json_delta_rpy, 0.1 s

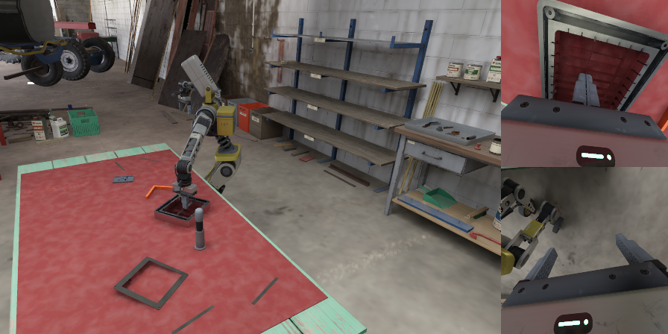R 300 -340 239, 0 0 -100, 71 -71 0, 110. L 39 767 55, 1 0 -100, 94 -35 1, 0. Base. Camera -336 2150 894, 4 -91 -40, -100 -6 3

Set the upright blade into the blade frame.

{"left": {"position": {"x": 0.1, "y": -0.5, "z": -1.0}, "rotation": {"roll": 0.0, "pitch": 0.3, "yaw": 0.2}}}
